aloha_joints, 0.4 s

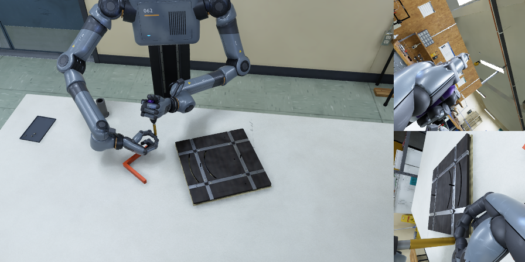R joints 31 46 -45 80 133 -63 25, 489 -62 91, -58 81 6, 65 51 -57, 0, tips 17 40 107, 24 50 109, 6 44 67, -13 41 60. L joints 12 24 -51 111 40 15 72, 480 -117 275, -5 -96 29, -97 -2 -23, 0, tips 69 -94 79, 25 -46 84, 6 -35 71, -13 -37 71. Torso joints 660. Base. Camera 1411 43 1087, -69 5 -73, 7 100 0
[0.206, 0.422, -0.897, 1.932, 0.703, 0.258, 1.257, 0.00, 0.069, -0.094, 0.079, 0.025, -0.046, 0.084, 0.006, -0.035, 0.071, -0.013, -0.037, 0.071, 0.534, 0.799, -0.787, 1.395, 2.320, -1.093, 0.440, 0.00, 0.017, 0.040, 0.107, 0.024, 0.050, 0.109, 0.006, 0.044, 0.067, -0.013, 0.041, 0.060, 0.660, 0.000, 0.000, 0.000]

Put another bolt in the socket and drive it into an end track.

[0.205, 0.423, -0.895, 1.935, 0.702, 0.253, 1.256, 0.00, 0.067, -0.095, 0.079, 0.025, -0.046, 0.082, 0.006, -0.036, 0.068, -0.013, -0.038, 0.068, 0.534, 0.800, -0.787, 1.396, 2.319, -1.093, 0.440, 0.00, 0.017, 0.037, 0.108, 0.024, 0.054, 0.109, 0.006, 0.044, 0.067, -0.013, 0.041, 0.060, 0.660, 0.000, 0.000, 0.000]
